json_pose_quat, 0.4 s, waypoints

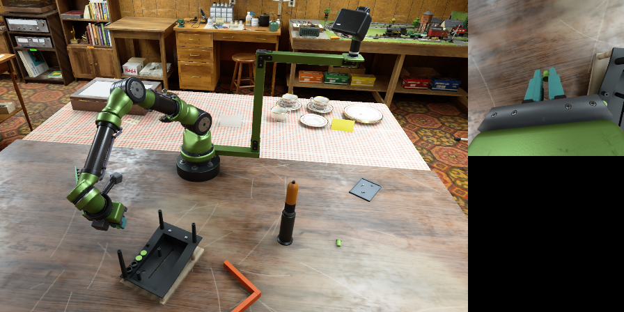R 380 -160 823, -48 3 -88, 6 100 0, 16. Camera 1036 231 1515, -83 -7 -55, -10 99 2
{"arm": {"position": [0.380, -0.160, 0.823], "rotation": [0.248, -0.030, -0.968, -0.008], "gripper": 0.016}}

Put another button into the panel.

{"arm": {"position": [0.442, -0.118, 0.835], "rotation": [0.057, -0.149, -0.987, -0.008], "gripper": 0.014}}
